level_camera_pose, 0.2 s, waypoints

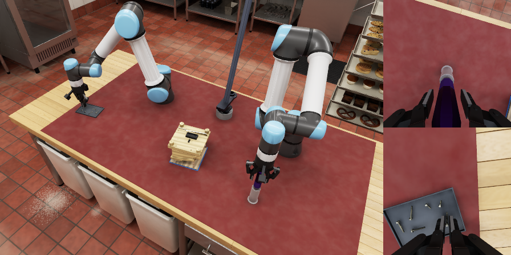R -655 1105 1343, 0 100 -1, -79 0 61, 7. L 303 969 698, 0 100 -1, -96 0 28, 50. Camera 1143, 1 70 72, 100 -2 0
R336776586500600499421500561007 L576742425500600499404500528050

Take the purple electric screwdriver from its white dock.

R336776586500600499421500561009
